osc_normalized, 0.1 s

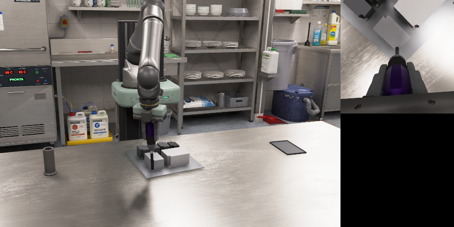R 610 -86 150, -8 7 -99, 58 81 1, 31. Base. Camera 1755 -408 595, -91 31 -29, 32 95 2

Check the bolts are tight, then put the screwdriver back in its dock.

[0.001, 0.004, -0.001, 0.007, -0.007, 0.082, 1.00, 0.000, 0.000, 0.000]
